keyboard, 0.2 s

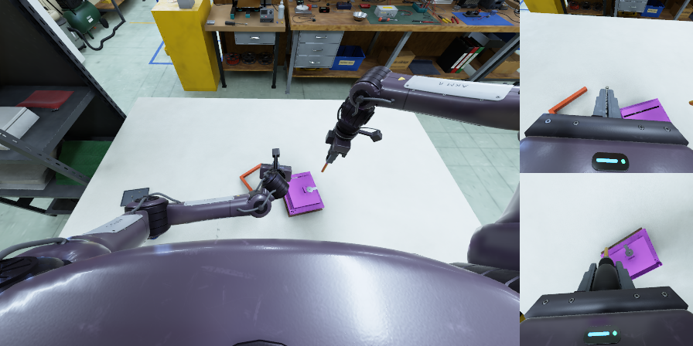R 268 538 382, 1 100 0, -27 1 -96, 34. L 65 607 388, 9 63 77, 99 0 -12, 2. Base. Head 0 60. Camera 758, 0 87 50, 100 0 0

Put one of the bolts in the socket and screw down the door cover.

R> x34 L> a2 f5 s11 i6 e11 l1 x2
